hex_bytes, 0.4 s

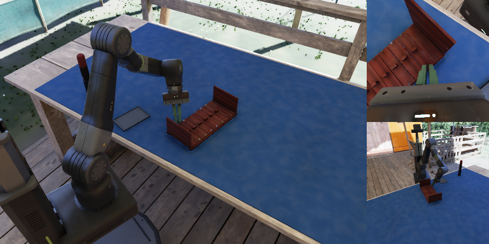R -39 914 997, 7 88 -47, -99 1 -14, 6. Base. Camera 958, -1 68 73, 100 2 0

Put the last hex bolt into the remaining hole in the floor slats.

7BA80C865800800800FFD800800800
